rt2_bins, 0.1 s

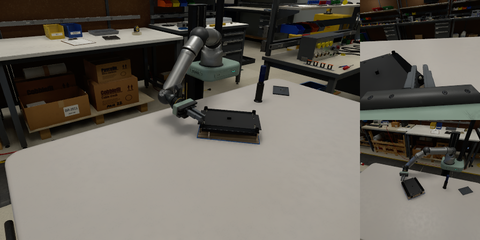R 561 -528 88, 98 16 -15, 16 -99 1, 13. Base. Camera 1293 -1176 576, -72 53 -46, 59 81 1

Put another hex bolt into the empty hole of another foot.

0 130 134 143 126 134 137 225 128 128 128
